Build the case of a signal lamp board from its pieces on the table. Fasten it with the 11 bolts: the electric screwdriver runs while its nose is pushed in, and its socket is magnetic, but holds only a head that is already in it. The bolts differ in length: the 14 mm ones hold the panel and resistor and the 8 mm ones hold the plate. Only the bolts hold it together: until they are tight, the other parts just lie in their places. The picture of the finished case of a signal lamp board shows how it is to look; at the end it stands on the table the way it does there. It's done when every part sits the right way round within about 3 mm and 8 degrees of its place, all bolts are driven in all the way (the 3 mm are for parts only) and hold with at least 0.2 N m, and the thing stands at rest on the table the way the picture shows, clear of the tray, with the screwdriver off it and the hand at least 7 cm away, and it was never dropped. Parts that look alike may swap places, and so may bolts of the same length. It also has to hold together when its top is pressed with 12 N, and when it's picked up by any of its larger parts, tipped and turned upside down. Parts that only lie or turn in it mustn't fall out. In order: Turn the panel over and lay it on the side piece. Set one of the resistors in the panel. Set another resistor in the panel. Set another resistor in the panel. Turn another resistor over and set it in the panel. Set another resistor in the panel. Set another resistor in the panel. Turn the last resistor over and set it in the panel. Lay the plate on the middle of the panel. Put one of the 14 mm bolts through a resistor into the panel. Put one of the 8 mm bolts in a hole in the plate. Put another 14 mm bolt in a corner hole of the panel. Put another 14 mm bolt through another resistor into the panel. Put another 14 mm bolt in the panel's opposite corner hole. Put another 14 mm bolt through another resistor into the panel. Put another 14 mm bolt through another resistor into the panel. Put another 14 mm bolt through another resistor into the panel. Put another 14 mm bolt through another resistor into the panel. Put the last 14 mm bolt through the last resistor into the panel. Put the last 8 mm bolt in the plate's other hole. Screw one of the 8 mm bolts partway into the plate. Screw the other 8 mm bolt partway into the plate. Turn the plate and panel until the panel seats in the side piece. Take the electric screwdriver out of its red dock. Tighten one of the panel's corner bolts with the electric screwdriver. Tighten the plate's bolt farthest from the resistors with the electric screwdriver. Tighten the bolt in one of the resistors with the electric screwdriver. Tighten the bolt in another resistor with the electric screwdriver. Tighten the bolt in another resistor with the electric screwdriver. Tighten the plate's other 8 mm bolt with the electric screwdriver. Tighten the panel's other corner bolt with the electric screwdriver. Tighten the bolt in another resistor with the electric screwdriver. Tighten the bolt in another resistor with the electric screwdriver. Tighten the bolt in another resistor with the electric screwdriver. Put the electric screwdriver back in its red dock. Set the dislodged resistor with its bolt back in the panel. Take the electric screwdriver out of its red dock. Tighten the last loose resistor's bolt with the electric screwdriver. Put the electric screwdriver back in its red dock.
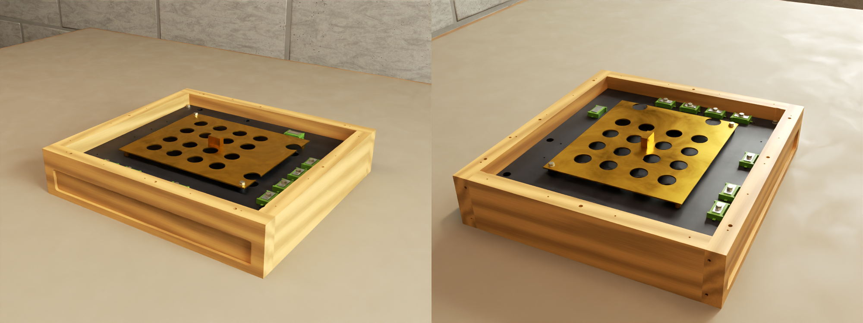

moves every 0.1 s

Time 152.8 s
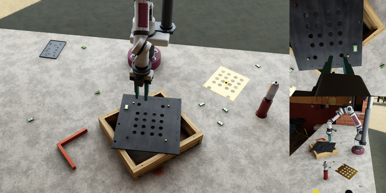C548 R494715438500600502405499531025

R552508507501516500500
R552508508501516499500
R552508508500516499500
R552507510500516499500
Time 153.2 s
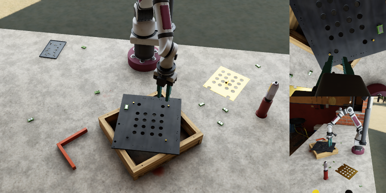C548 R513717441499600503413498550025

R553506512500516499500
R552507514499516499500
R550507516499516499500
R548507517499516499500
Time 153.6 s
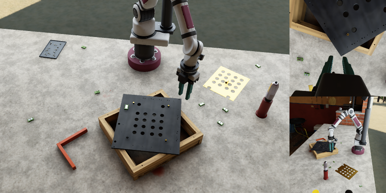C548 R535720447499600502427497569025

R547507518499516498500
R542509517499515498500
R533513514499512498500
R523518510499508498500
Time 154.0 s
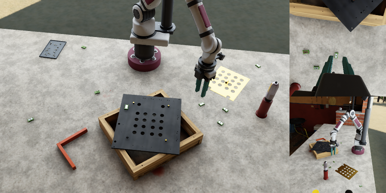C548 R555724455499600501446499584025

R513524505500504498500
R505527502
R501528500500501499500
R500525499
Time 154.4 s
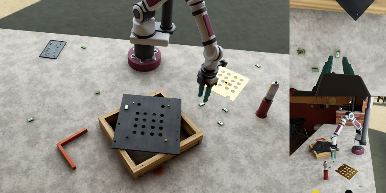C548 R558735456500600501449499586025

R500519499
R500512500
hold
hold
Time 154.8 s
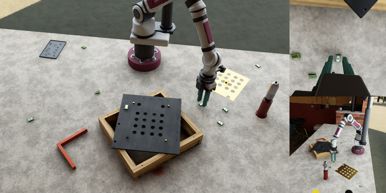C548 R558741456500600501450500586025

R500500500
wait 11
R500501500500500500503
R501503501
R501504502500499500496
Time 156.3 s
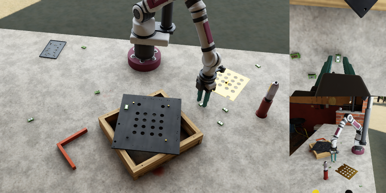C548 R558742456500600501450500586028

R501504502
R501504501
R501504501
R500504500
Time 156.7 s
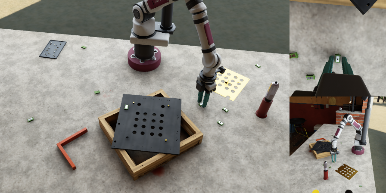C548 R558743457500600500449500586022

R500503500
R500503500
R500503500
R500500500
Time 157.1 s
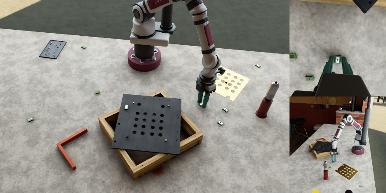C548 R558744457500600500449500586022

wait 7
R500499500
R500499500500500500478
R500499500
hold
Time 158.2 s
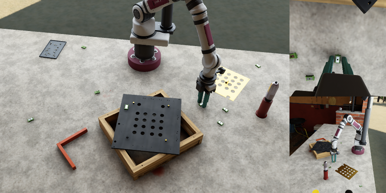C548 R558744457500600500449500586020

hold
hold
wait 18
R500497500
R500492500
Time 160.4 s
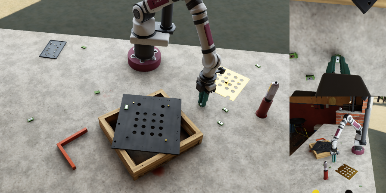C548 R558743457500600500449500586012

R499485499500499500500
R499477498500498501500
R497471496499496504500
R493470494497491508500
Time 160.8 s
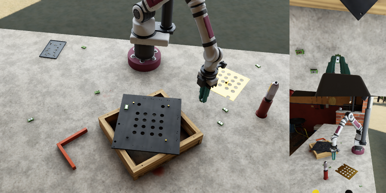C548 R558734456499600499446500584012

R489472491495486512500
R487473488493483516500
R486474486491482519500
R485474486489482521500
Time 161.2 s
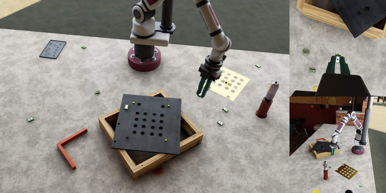C548 R553723451480597487429494570012

R485474486488483522500
R485473485488484523500
R486472484487486523500
R486471484486486524500
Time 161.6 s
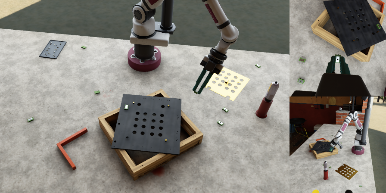C548 R546711445457583464418481554012

R486471484486487524500
R486470484485487524500
R487470485484488524500
R488470485484489523500
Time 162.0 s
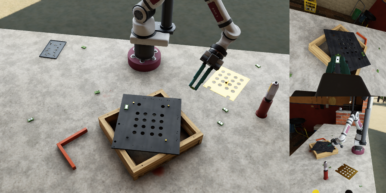C548 R540699439443556440418463544012

R491473487486490520500
R494479491489493515500
R496487495493495510500
R498495498496498505500
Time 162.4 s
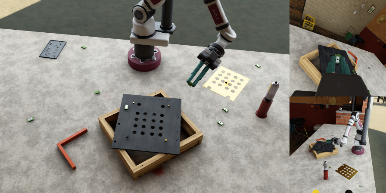C548 R537690434440532426423452542012

R500499499
hold
hold
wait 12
R499500500
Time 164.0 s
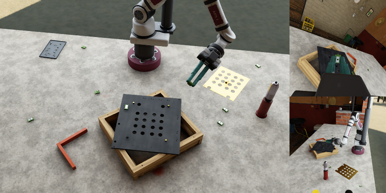C548 R537690434440530426423452542012

R496502501502502498500
R491505503504505495500
R484509506508510490500
R479513508510514486500
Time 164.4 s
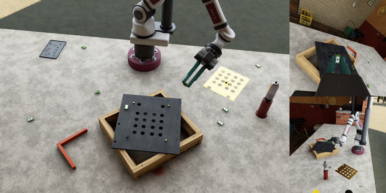C548 R533692435437539432423455545012

R477515509511516484500
R476516509511517482500
R477516509510518481500
R478516510508519481500
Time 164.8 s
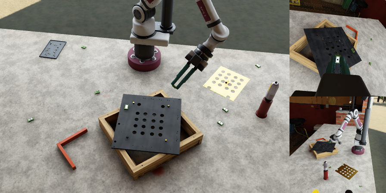C548 R523698439437564456426467558012

R479515509507519480500
R479514509507520480500
R480513509505521480500
R480513510504522481500
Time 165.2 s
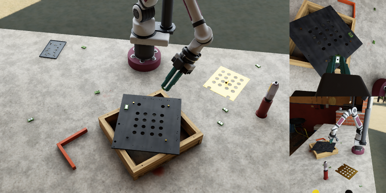C548 R513705443452586483441483579012

R480513509503523481500
R481512509502523481500
R481511508501524481500
R480511507500525483500
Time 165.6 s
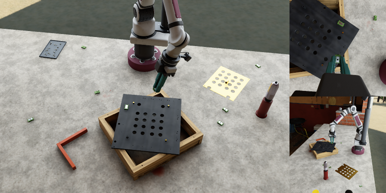C548 R506710446473596497464492593012

R481511506499526484500
R482511505498526485500
R484512505497523487500
R486514503497519490500
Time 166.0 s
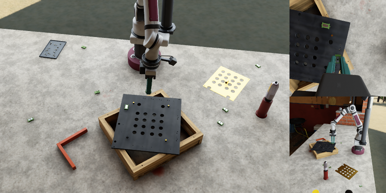C548 R498716448497600500503500600012

R491517502499512495500
R495519502500506498500
R498517501
R500513501
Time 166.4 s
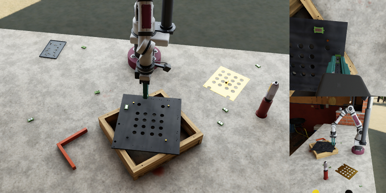C548 R496723449500600500512499599012

R501507500499500500500
hold
hold
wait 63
R499501501
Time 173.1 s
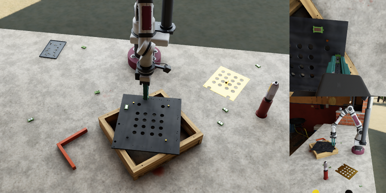C548 R496724449501600500512500599012

R498503502500499500500
R497504502
R498504502501499500500
R499503501
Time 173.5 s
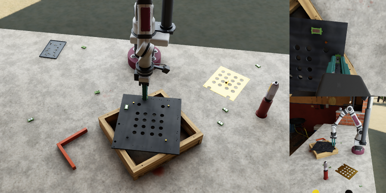C548 R495726450501600500511499599012

R499502500
R500502500
R500503500
R500503500
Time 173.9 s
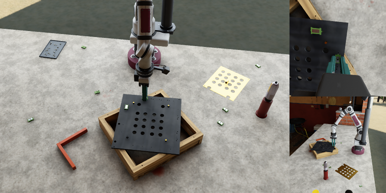C548 R495727450501600501511499599012

R500503500
R499504500
R500500500
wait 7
R500499500
R500499500500500500514
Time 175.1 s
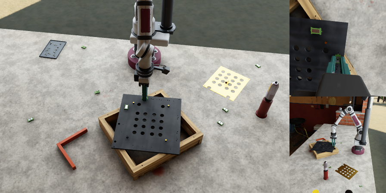C548 R495727450501600500511499599012

R500500500500500500508
hold
hold
R500498500
